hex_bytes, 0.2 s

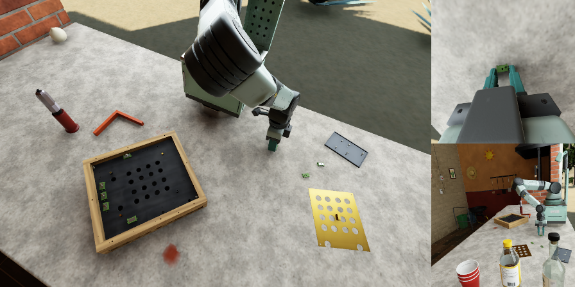R 268 627 411, 16 98 -8, -46 0 -89, 28. Camera 644, 5 84 54, 100 -6 0

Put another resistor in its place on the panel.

81784F7057DE7CA825BE1
